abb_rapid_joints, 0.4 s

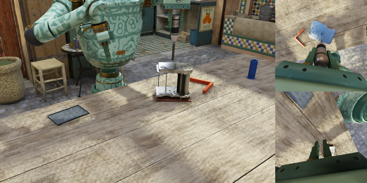R joints 62 52 -43 118 126 -128 -147, 452 -237 221, 8 20 -98, -92 39 0, 14. L joints 110 19 -84 82 144 -126 80, 520 71 339, 0 -1 -100, -49 -87 1, 35. Torso joints 300. Base. Camera 1397 -736 553, -75 51 -42, 57 82 0
T_ROB_R: MoveAbsJ [62.2,51.8,-42.8,117.5,126.0,-128.1,-146.5], vmax, fine, tool0;
T_ROB_R: g_MoveTo 13.6;
T_ROB_L: MoveAbsJ [110.4,18.8,-83.5,81.7,144.3,-126.1,80.1], vmax, fine, tool0;
T_ROB_L: g_MoveTo 35.0;
Set_torso [300.4];
Set_base [0.0,0.0,0.0];

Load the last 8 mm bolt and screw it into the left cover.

T_ROB_R: MoveAbsJ [62.1,51.8,-42.8,117.6,126.0,-128.1,-146.5], vmax, fine, tool0;
T_ROB_L: MoveAbsJ [110.0,19.0,-83.5,82.1,143.8,-125.8,79.9], vmax, fine, tool0;
T_ROB_L: g_MoveTo 0.4;
